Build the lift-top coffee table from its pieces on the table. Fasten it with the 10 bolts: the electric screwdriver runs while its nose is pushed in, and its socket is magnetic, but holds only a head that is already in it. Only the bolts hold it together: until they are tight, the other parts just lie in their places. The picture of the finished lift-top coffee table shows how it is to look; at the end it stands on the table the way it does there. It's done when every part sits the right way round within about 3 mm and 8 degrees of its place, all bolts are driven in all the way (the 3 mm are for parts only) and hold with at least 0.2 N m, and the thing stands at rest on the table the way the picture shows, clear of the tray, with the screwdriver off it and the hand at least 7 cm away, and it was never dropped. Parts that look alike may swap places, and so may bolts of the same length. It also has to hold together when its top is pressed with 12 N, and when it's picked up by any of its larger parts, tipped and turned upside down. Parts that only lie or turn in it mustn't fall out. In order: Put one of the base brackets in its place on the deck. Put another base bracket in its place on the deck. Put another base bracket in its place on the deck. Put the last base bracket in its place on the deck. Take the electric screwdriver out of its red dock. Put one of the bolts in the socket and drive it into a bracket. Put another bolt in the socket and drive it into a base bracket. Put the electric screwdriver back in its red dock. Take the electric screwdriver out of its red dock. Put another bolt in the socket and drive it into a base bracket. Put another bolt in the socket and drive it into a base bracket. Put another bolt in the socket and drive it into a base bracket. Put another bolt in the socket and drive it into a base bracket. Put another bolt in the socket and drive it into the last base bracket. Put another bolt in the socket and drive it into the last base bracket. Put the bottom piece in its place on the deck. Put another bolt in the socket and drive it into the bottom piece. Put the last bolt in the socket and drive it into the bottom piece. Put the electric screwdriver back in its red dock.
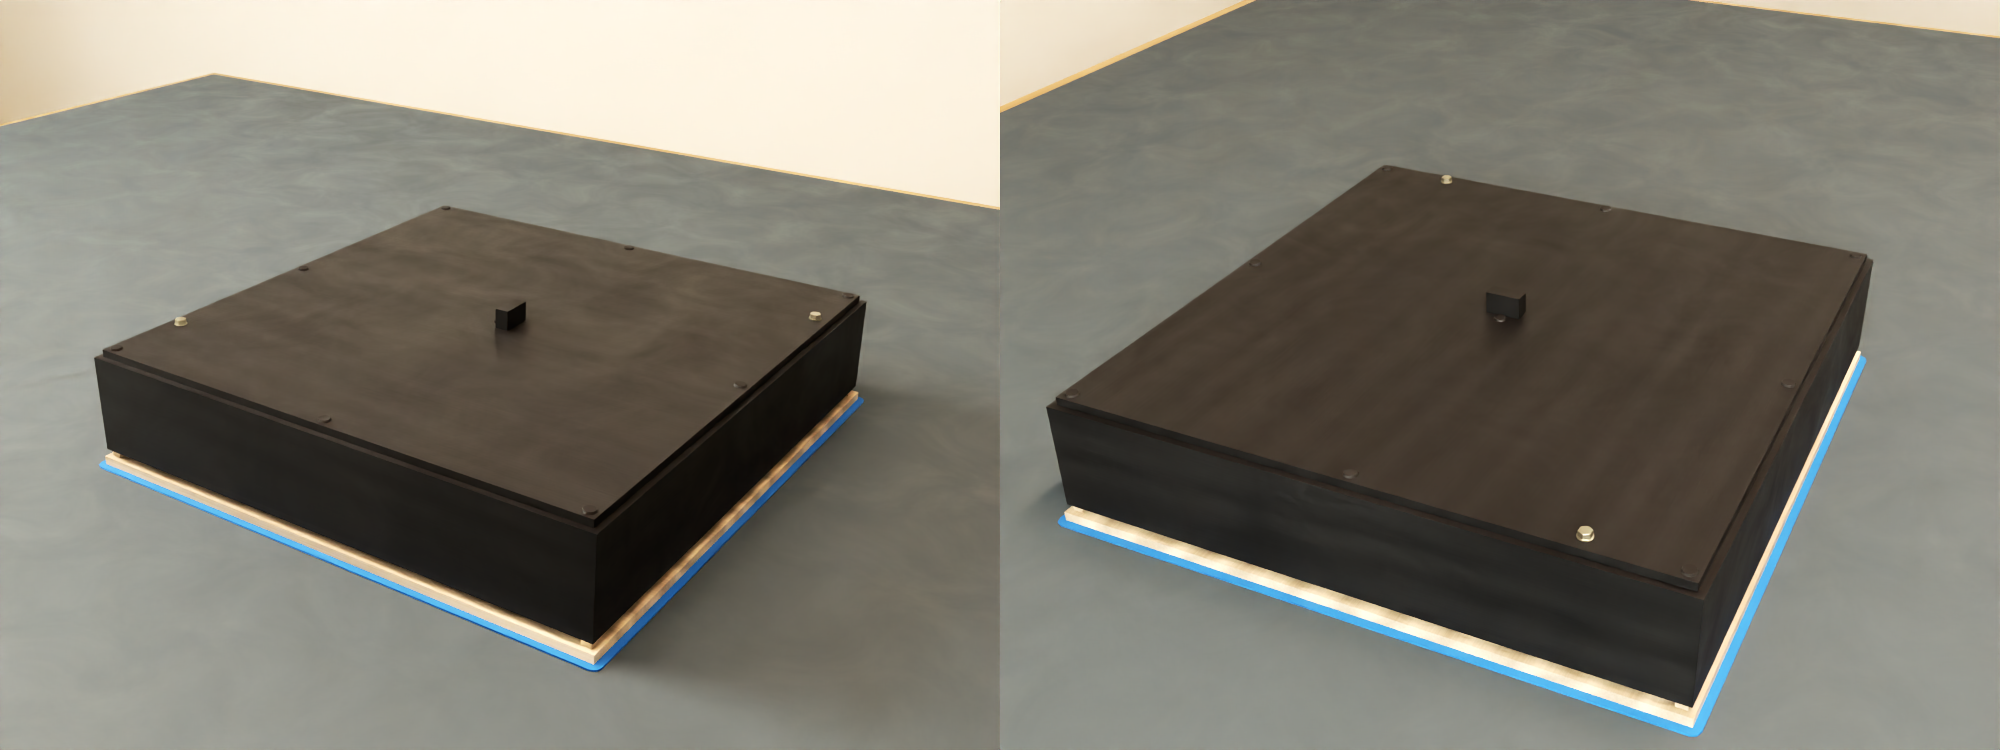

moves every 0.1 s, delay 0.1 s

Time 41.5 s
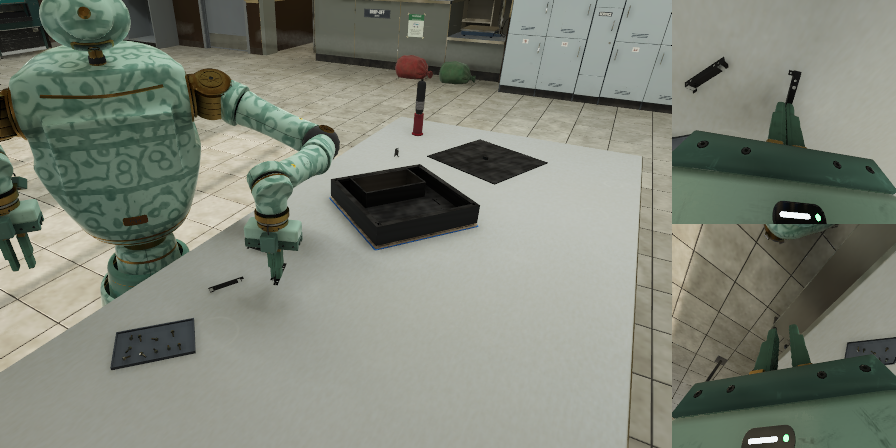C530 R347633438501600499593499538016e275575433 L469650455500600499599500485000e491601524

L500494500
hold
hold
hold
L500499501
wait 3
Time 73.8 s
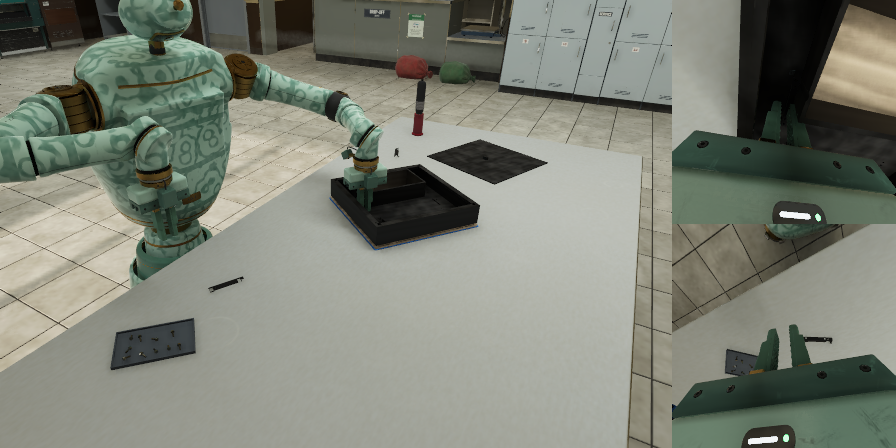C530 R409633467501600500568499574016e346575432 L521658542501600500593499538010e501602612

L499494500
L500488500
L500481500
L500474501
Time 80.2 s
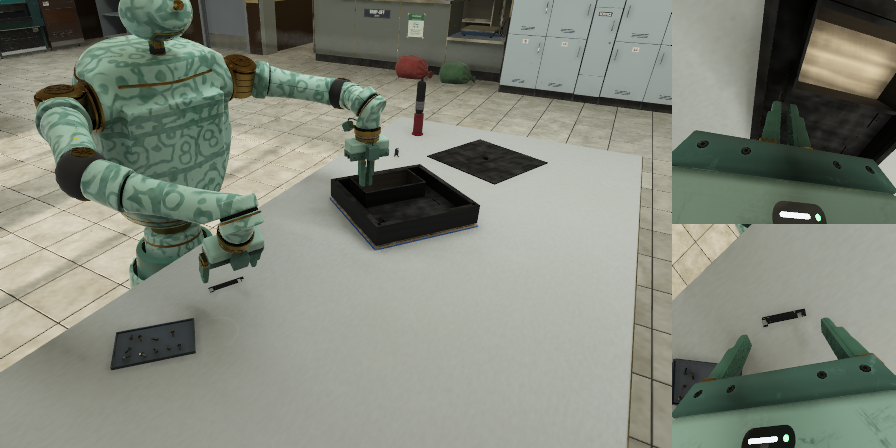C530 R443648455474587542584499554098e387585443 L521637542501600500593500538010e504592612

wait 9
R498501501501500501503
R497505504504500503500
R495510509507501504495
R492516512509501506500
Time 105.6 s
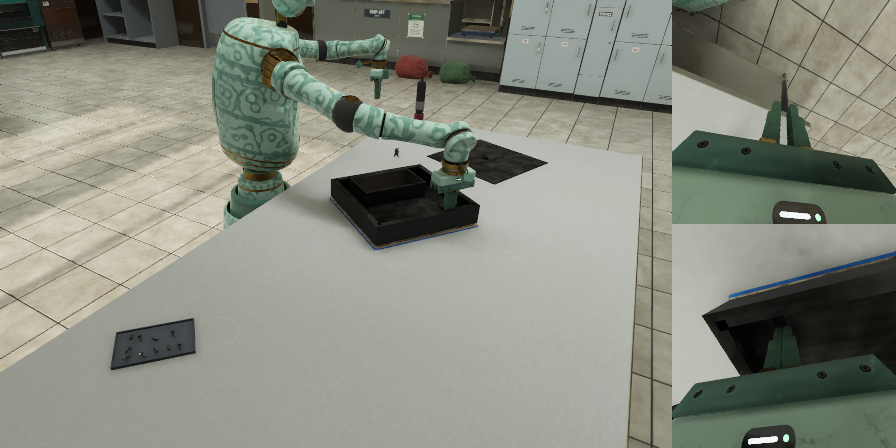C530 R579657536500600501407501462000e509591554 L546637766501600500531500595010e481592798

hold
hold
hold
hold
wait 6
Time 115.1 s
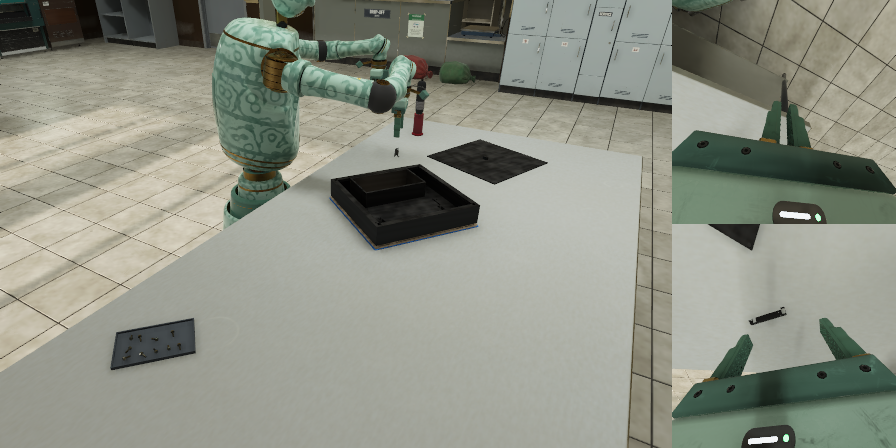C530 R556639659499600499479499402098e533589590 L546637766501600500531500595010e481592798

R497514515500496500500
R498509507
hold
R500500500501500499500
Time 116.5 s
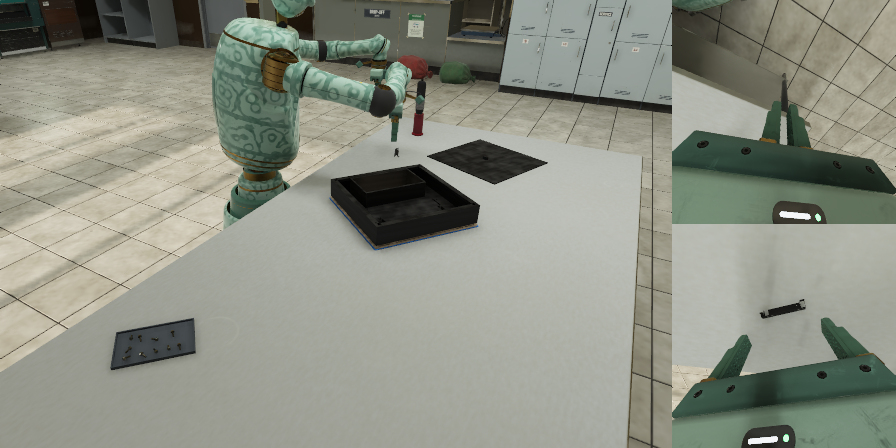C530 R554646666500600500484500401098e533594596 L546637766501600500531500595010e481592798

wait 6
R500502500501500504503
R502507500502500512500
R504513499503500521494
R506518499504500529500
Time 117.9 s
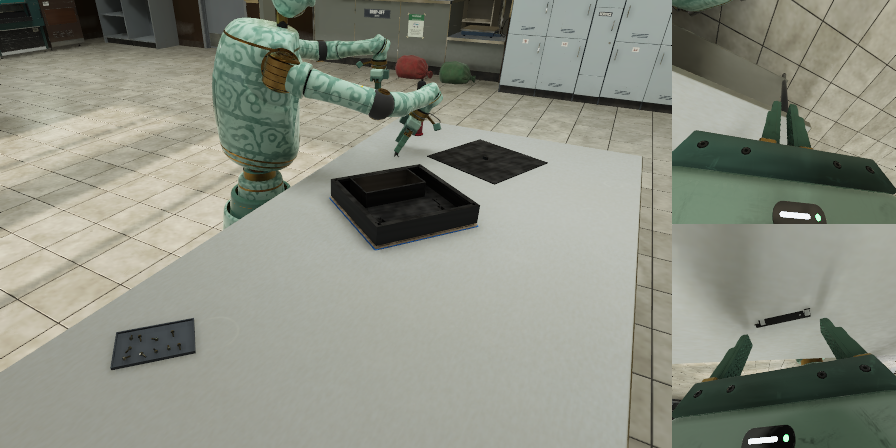C530 R557656666451587507485500401096e533600608 L546637766501600500531500595010e481592798

R495511501
R497507500
R499503500499501500460
R500501500500501500460
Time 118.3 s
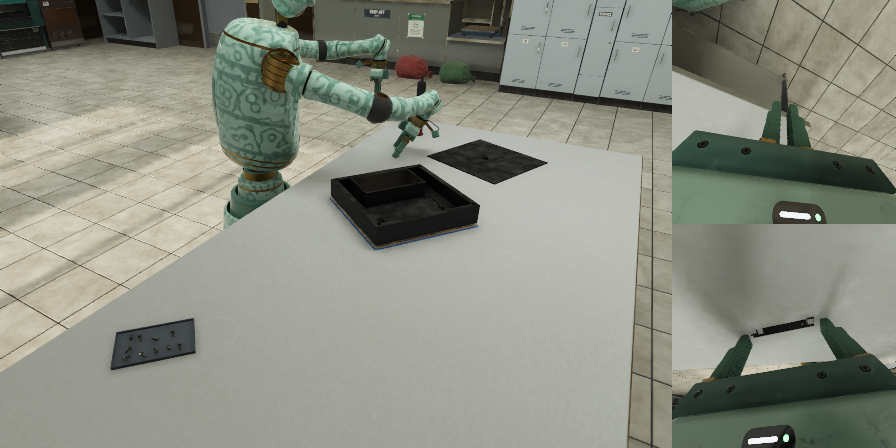C530 R555661666449586508485500401096e532603610 L546637766501600500531500595010e481592798

R499501499500500499460
R499501499500500499490
R500501499500500500490
R500501499500500500490
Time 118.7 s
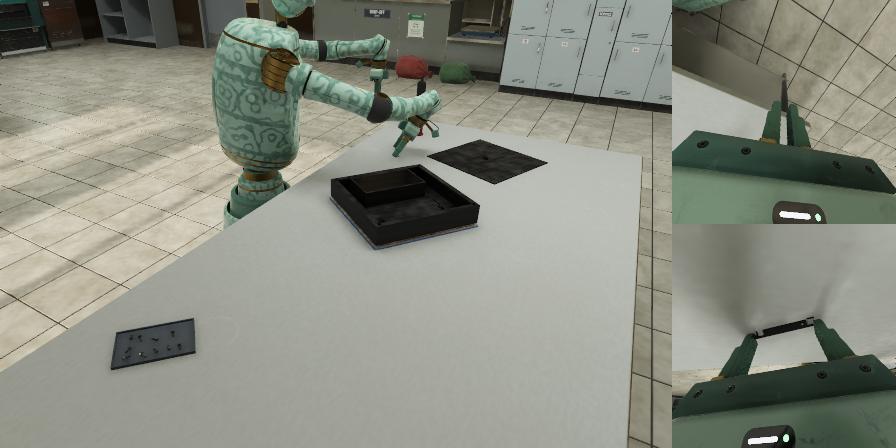C530 R555661666450586507485500401080e532603610 L546637766501600500531500595010e481592798

hold
hold
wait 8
R499501499500498497500
R499500498500496493500
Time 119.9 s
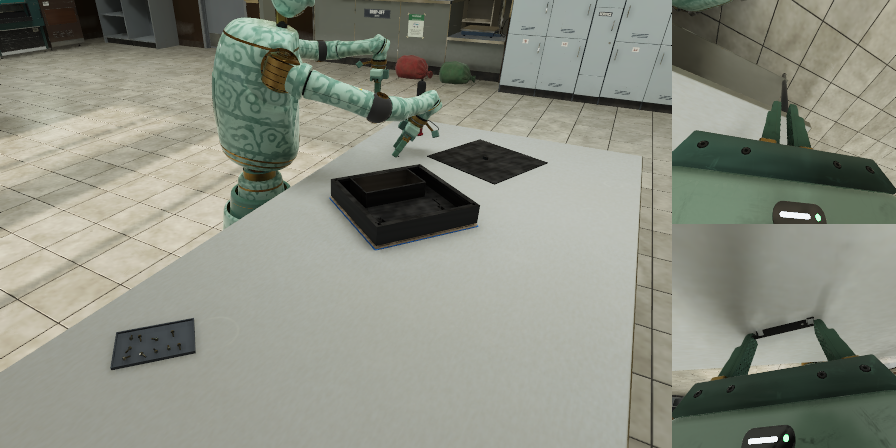C530 R555661666450586507485500401080e532603610 L546637766501600500531500595010e481592798

R499499498499493486500
R499498499499490480500
R499498500500488477500
R499498500500487476500
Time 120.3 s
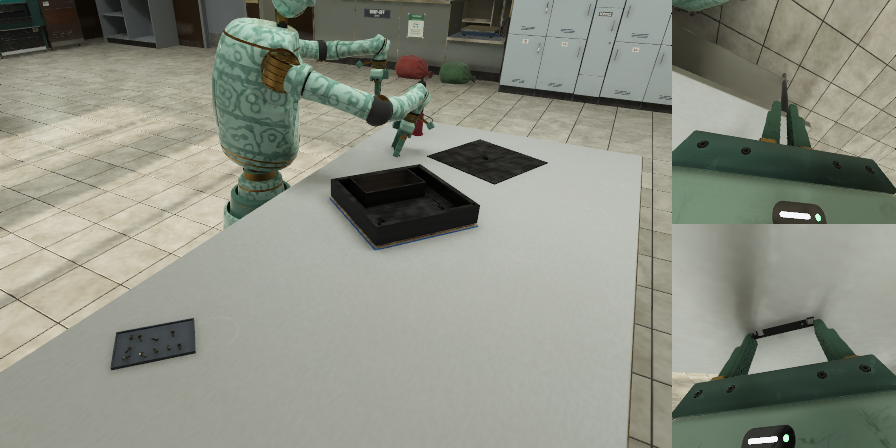C530 R555660666472596501498501400080e532603604 L546637766501600500531500595010e481592798

R499499499502486475500
R499500499503486475500
R499499499504486475500
R499499499505486475500
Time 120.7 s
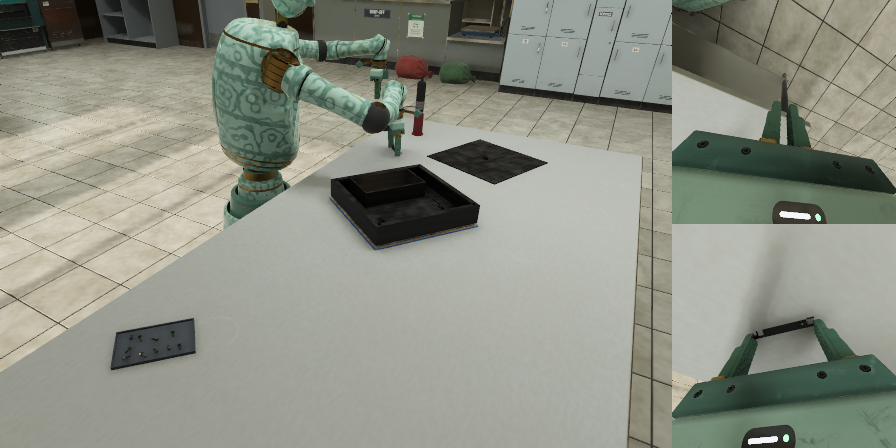C530 R555660665505600502517501401080e529606595 L546637766501600500531500595010e481592798

R499500499507487476500
R499499499509487477500
R500499499510487477500
R500499499511487477500
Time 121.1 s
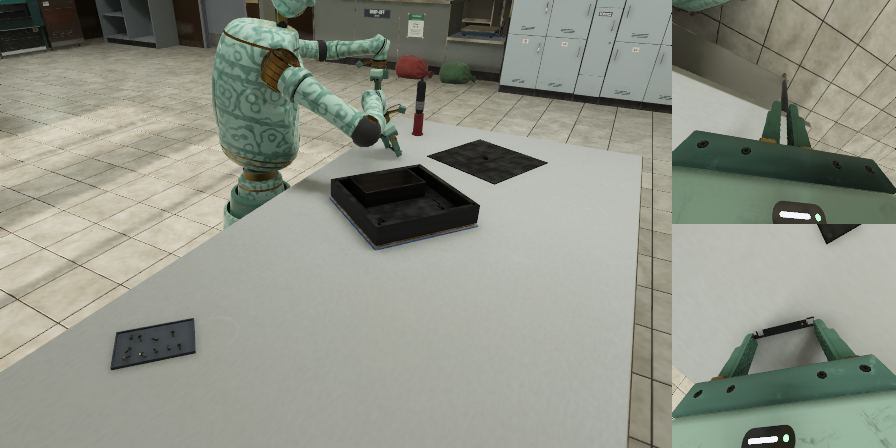C530 R554660665542588519539501408080e522613584 L546637766501600500531500595010e481592798

R500499500511487478500
R500499500511488481500
R500500499509492486500
R500500499506495490516
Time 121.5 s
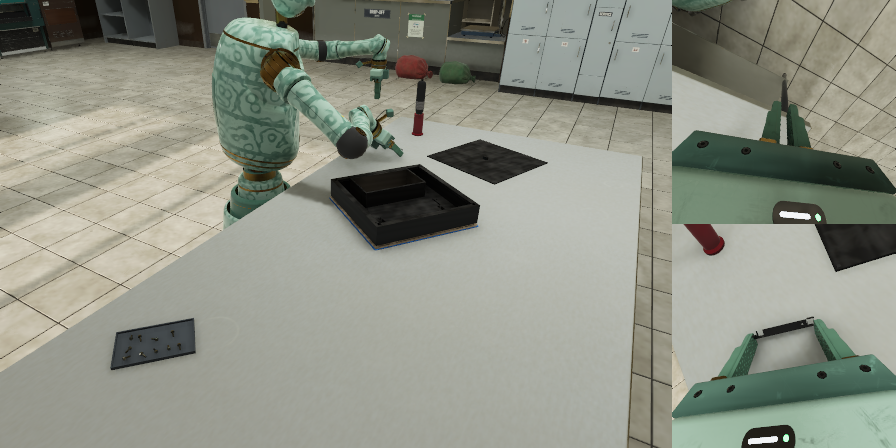C530 R554660665561568541556500417080e512617571 L546637766501600500531500595010e481592798

R500500500503497495500
hold
hold
hold
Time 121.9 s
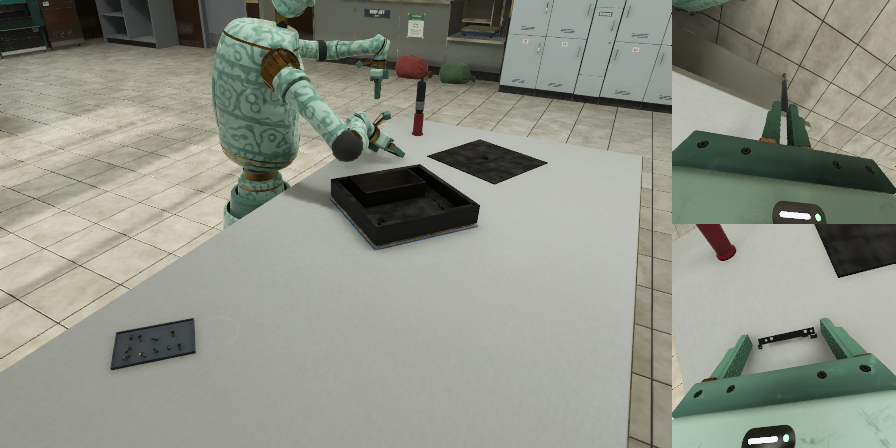C530 R554660665563562546559500419096e508618568 L546637766501600500531500595010e481592798

hold
hold
R499497498
R497495497
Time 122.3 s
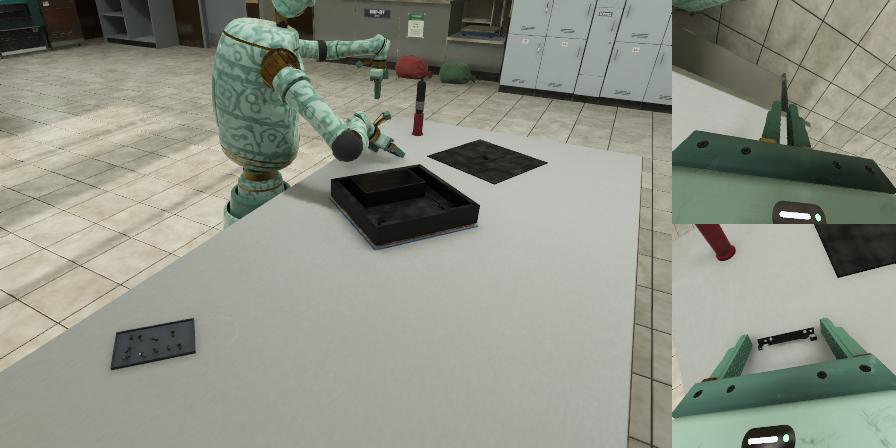C530 R554660665563562546559500419096e508618568 L546637766501600500531500595010e481592798

R495491496500501501500
R493487496500502502460
R493486496502505507460
R494486497504509513460
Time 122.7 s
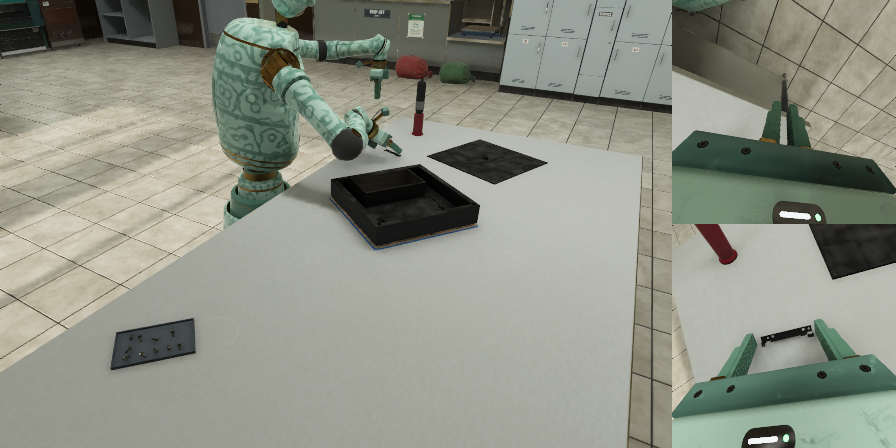C530 R552656663563563545557501418081e508617566 L546637766501600500531500595010e481592798

R496488500505514519460e513492509
R498491503506519523500
R500492503505523525500
R500493503504525525500
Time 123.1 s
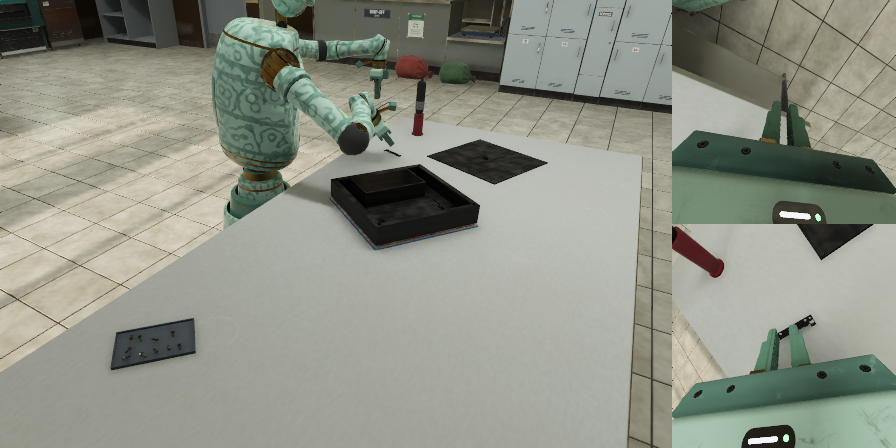C530 R551651663551578537531524408016e513614570 L546637766501600500531500595010e481592798

R500492504503526525500
R500492504502527524500
R500492503500529522500
R499491503498530521500
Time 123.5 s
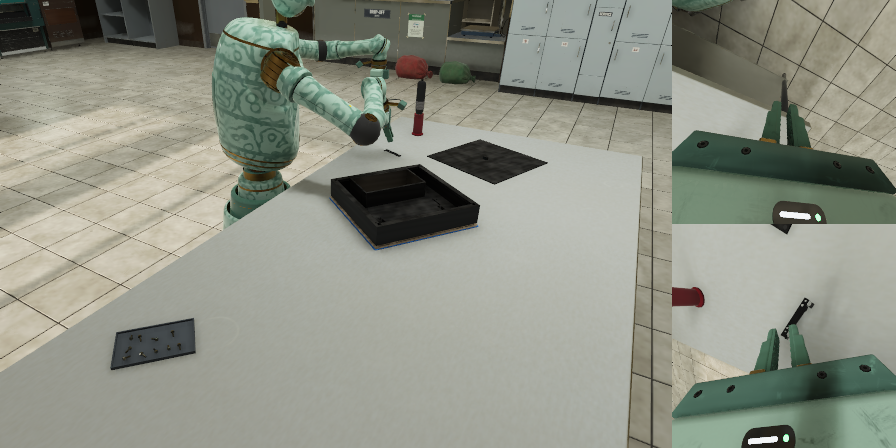C530 R551647665531592524481531407016e521610579 L546637766501600500531500595010e481592798

R499491503496530520500
R499491503495529519500
R500491503494527516500
R500492503494524513500
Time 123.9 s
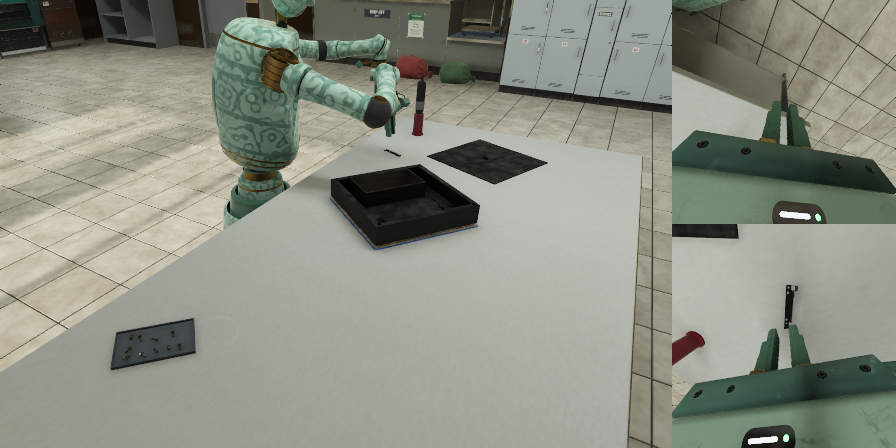C530 R551644666510599509436513425016e530600590 L546637766501600500531500595010e481592798

R499494502496517509500
R499496500497510505500
R499498500498505502500
hold
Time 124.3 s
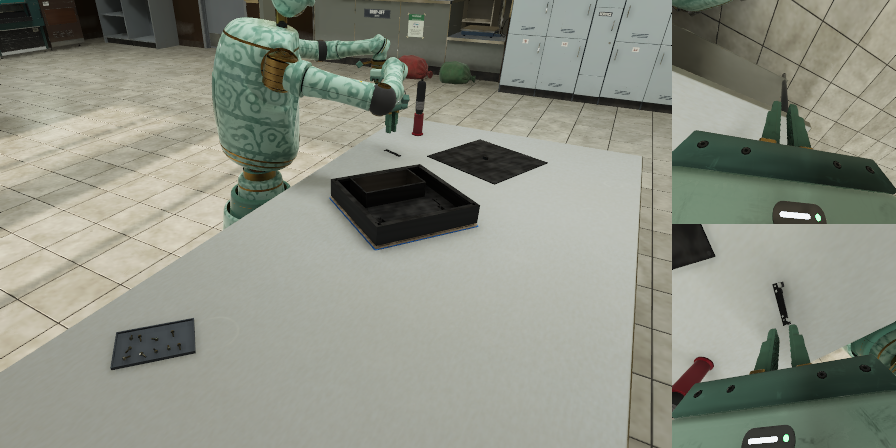C530 R551642667499600501420500440016e533593596 L546637766501600500531500595010e481592798

hold
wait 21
R500502499
R501505497
R502509495
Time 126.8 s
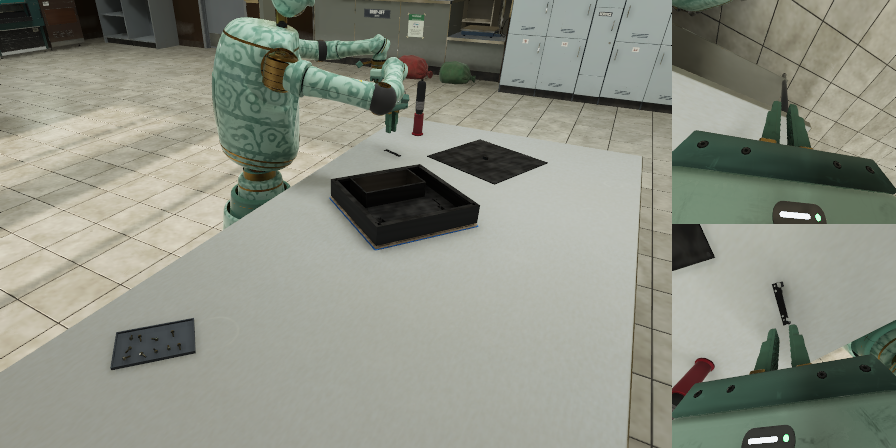C530 R551642667499600501419500441016e534592596 L546637766501600500531500595010e481592798

R503515493500499500500
R504520491
R505523490500499500500
R504523492
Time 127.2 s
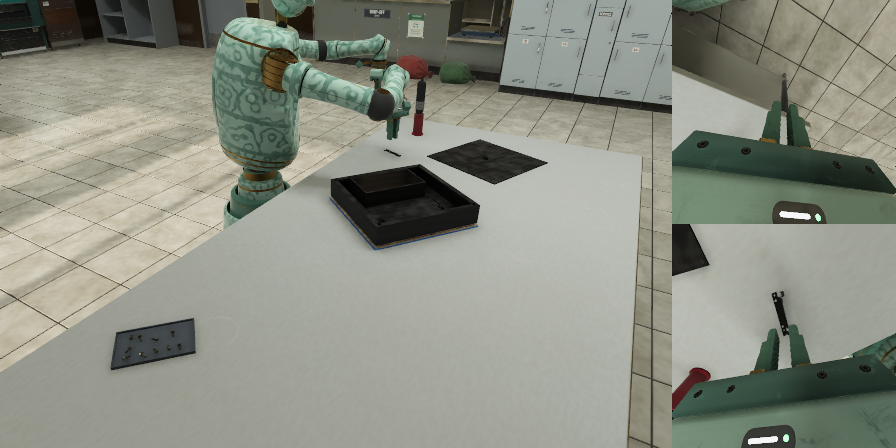C530 R552647665499600501420499441016e532597594 L546637766501600500531500595010e481592798

R503521494
R501517496
R500512498
R500509500
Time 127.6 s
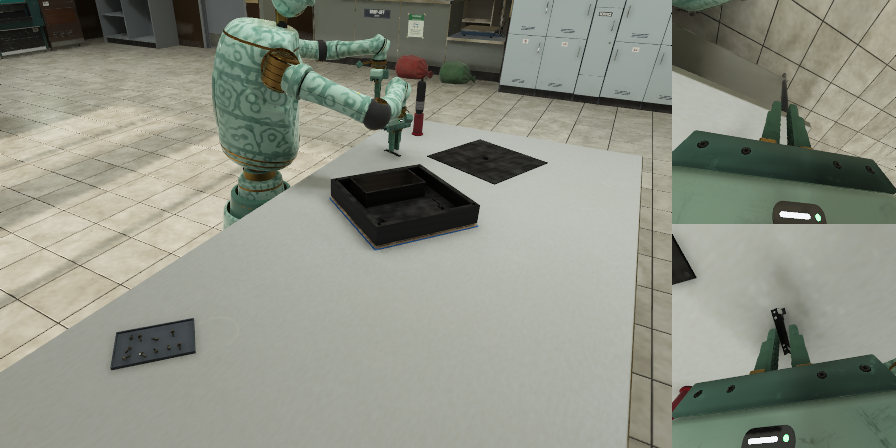C530 R554658661499600501420499440016e530603593 L546637766501600500531500595010e481592798

R500506500
R499504500
R499503500
R499502500
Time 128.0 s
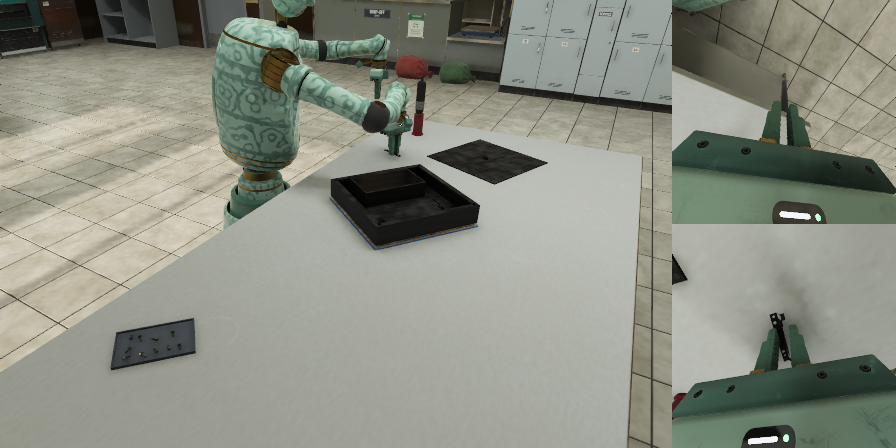C530 R554661661499600501420499440016e529605593 L546637766501600500531500595010e481592798

R500501500
R500501500500499500500
R499501500500499500494
R501501500
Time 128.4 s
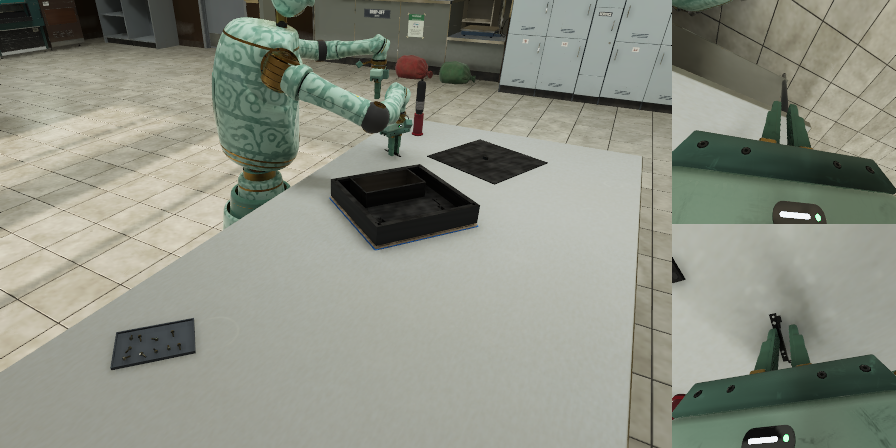C530 R554662661499600501420500440015e529605593 L545637766501600500531500595010e481592798

R502500502
R503499502
hold
hold
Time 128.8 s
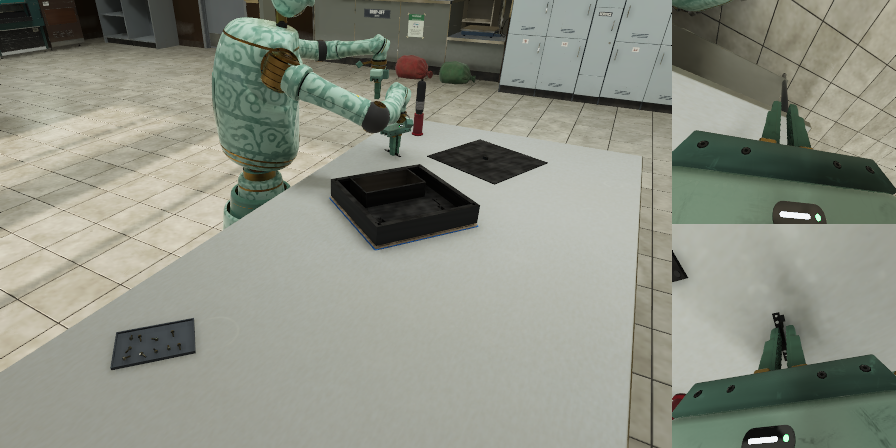C530 R555662662499600501420499439009e529605594 L546637766501600500531500595010e481592798

R499499500500500500491
hold
hold
hold
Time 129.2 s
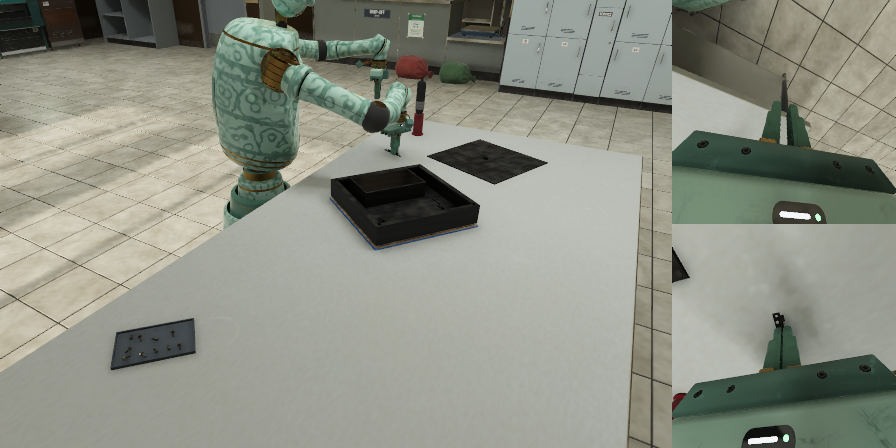C530 R555661662499600501420499440000e529605594 L546637766501600500531500595010e481592798

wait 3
R500498500
R500495500
R499488500
R499481500
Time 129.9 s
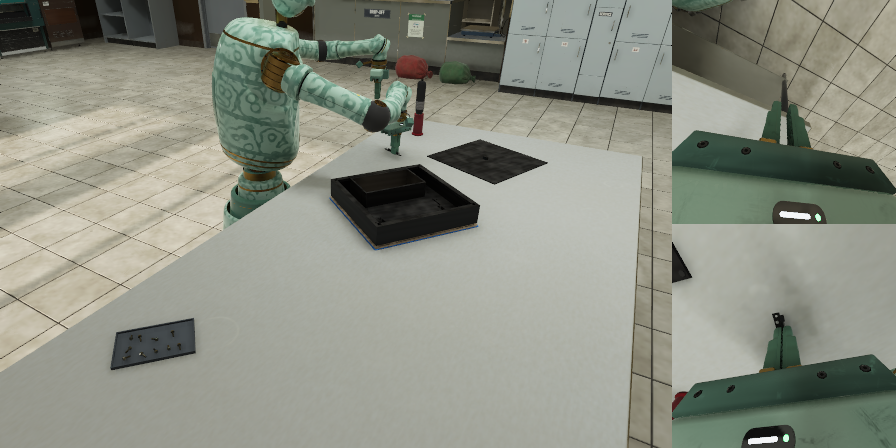C530 R555660662499600501420499440000e529605594 L546637766501600500531500595010e481592798

R500477500
R500477499
R499481499
R499487500
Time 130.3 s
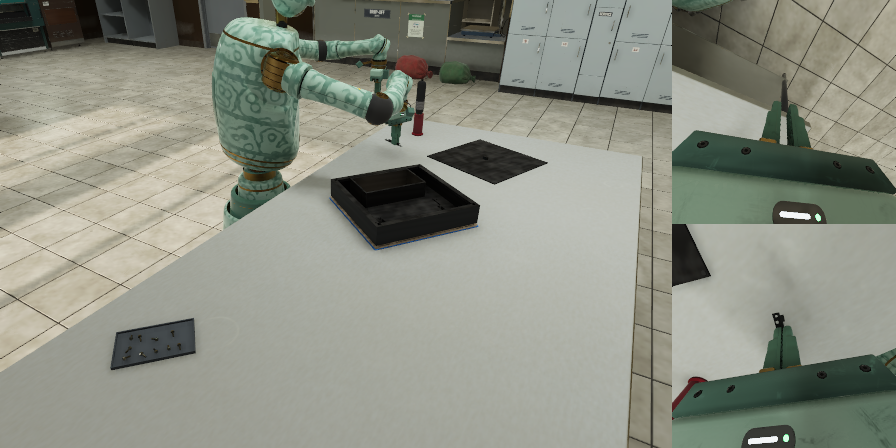C530 R555650662499600501420500440001e531599593 L546637766501600500531500595010e481592798

R500492500
hold
hold
hold
hold
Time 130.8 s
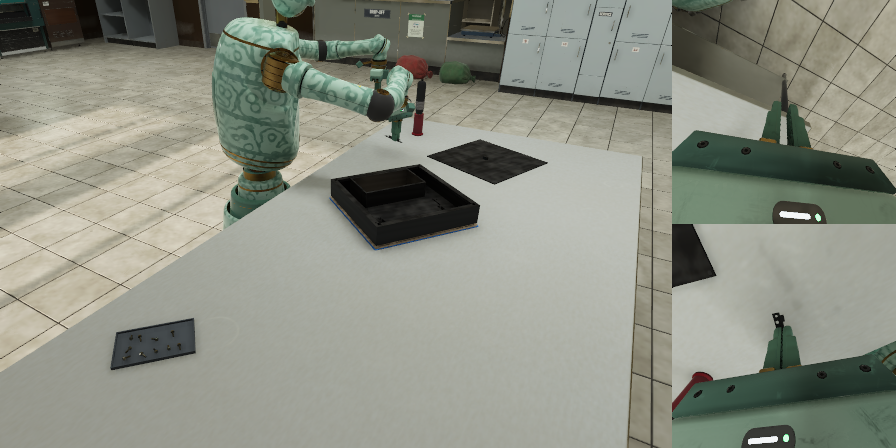C530 R555648662499600501420499439000e532596593 L546637766501600500531500595010e481592798

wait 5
R500496498
R501491495500501500500
R502484488
R503479480500502500500
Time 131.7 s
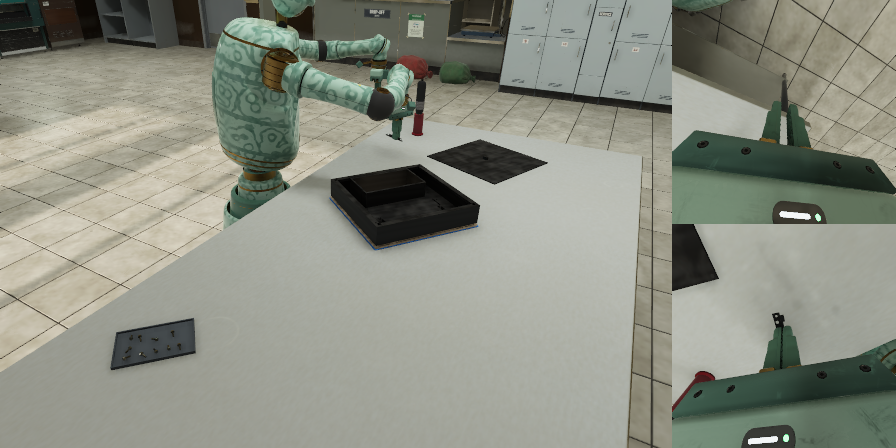C530 R555645660499600501420499440000e532595592 L546637766501600500531500595010e481592798

R504479470500502500500
R505483462500503500500
R507490455500504500500
R509495449500504500500
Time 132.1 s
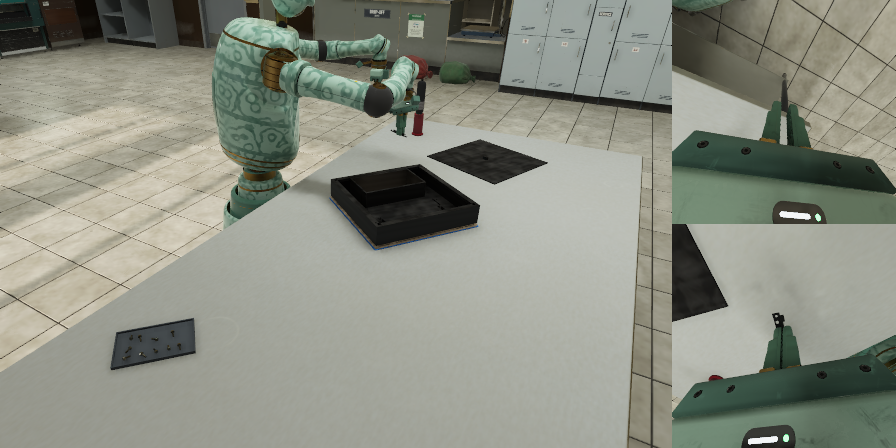C530 R558637646499600501418500443000e529589581 L546637766501600500531500595010e481592798

R509498447500504500500
R508499448499504500500
R509500448499504500500e478502472
R509500447500504500500
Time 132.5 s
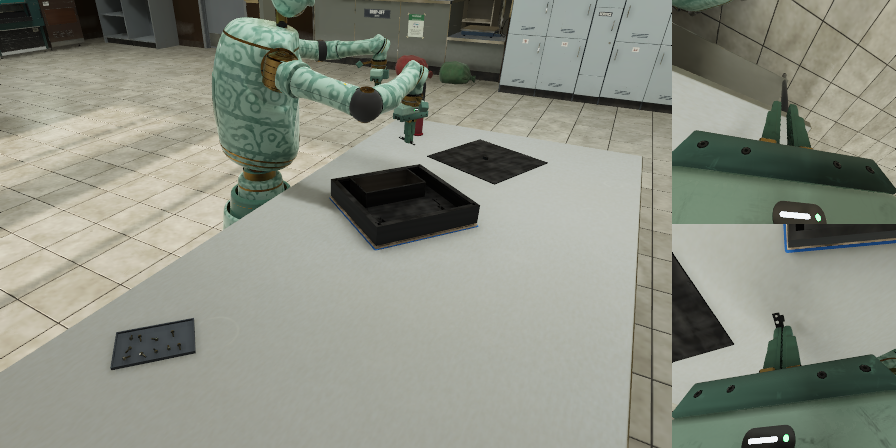C530 R562637623500600501414500449000e520588565 L546637766501600500531500595010e481592798

R509500447500504500500
R509500448499504500500
R509500448499504500500
R508500449500504500500
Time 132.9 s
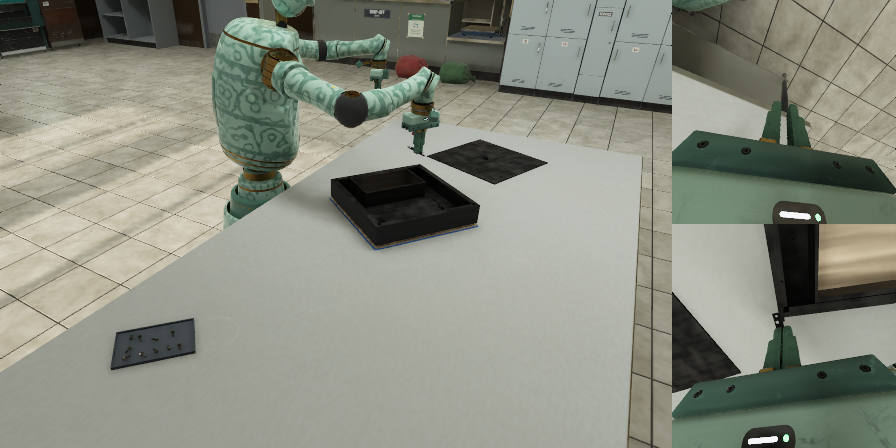C530 R566637599499600501411500454000e510588554 L546637766501600500531500595010e481592798

R508499448500504499500
R508499448499504499500
R507499453499503500500
R506500460500503500500
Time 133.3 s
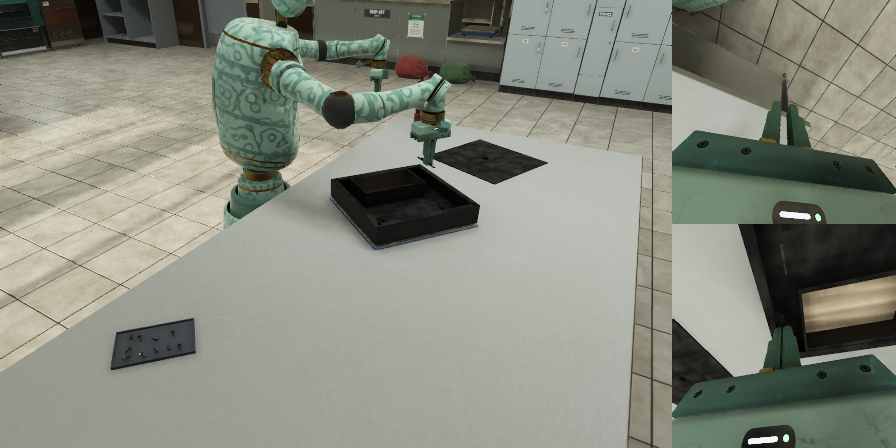C530 R570637576500600501409500459000e503587548 L546637766501600500531500595010e481592798

R505500470
R503500480499502499500
R502499490
hold
